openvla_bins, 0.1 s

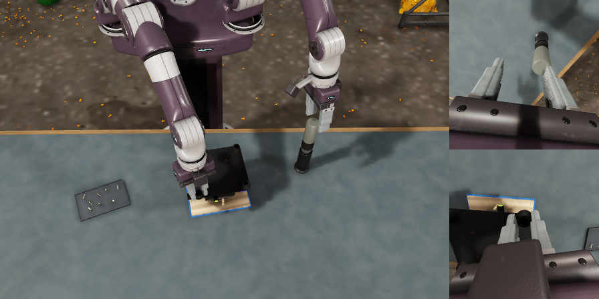R -70 111 1108, 5 67 74, -90 35 -25, 22. L 241 -81 1090, 7 69 72, -30 -68 67, 60. Base. Camera 1101, -1 -59 -81

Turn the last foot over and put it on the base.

128 128 128 128 128 128 53 126 124 131 135 125 129 162 128 128 128
